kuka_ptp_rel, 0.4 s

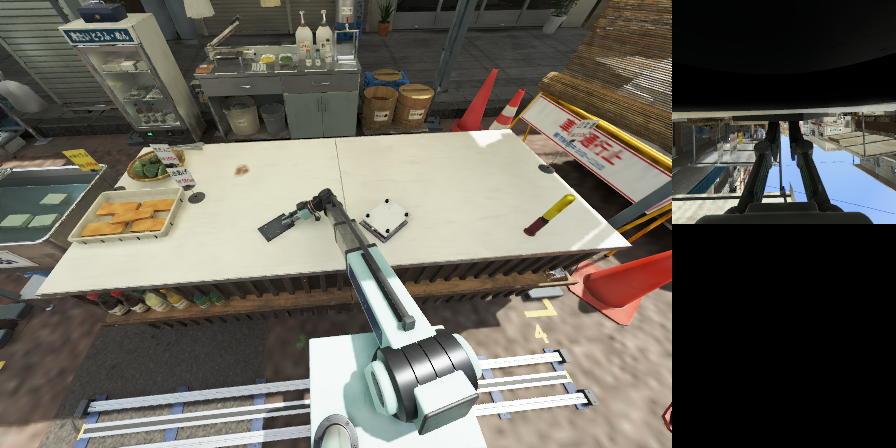R joints -11 71 135 136 65 -78 75, 705 336 24, -11 89 -45, -99 -12 0, 12. Torso joints 630. Base. Head -5 52. Camera 29 163 852, 61 -6 -79, -9 -100 0

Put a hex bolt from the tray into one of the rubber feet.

PTP_REL {A1 0.05, A2 -0.19, A3 0.5, A4 0.6, A5 0.16, A6 -0.03, A7 -0.22}
GRIP(5.8)
